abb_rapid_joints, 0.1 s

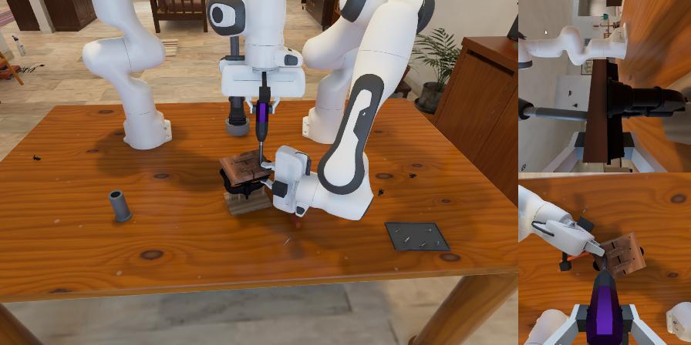R joints 24 2 27 120 -7 55 58, 423 65 314, 10 -2 -99, -5 -100 2, 32. L joints -7 40 19 118 63 90 -64, 460 74 133, -53 -85 0, 0 0 -100, 34. Camera 1118 3 669, -78 6 -63, 7 100 1
T_ROB_R: MoveAbsJ [24.3,1.6,26.7,120.4,-7.2,55.4,58.0], vmax, fine, tool0;
T_ROB_R: g_MoveTo 32.2;
T_ROB_L: MoveAbsJ [-7.1,40.1,19.0,118.5,62.8,89.5,-64.1], vmax, fine, tool0;
T_ROB_L: g_MoveTo 33.7;

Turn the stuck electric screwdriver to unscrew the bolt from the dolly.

T_ROB_R: MoveAbsJ [24.0,1.1,26.7,121.0,-5.1,55.1,47.5], vmax, fine, tool0;
T_ROB_R: g_MoveTo 1.2;
T_ROB_L: MoveAbsJ [-7.2,40.2,19.0,118.4,62.7,89.4,-64.2], vmax, fine, tool0;
T_ROB_L: g_MoveTo 0.0;
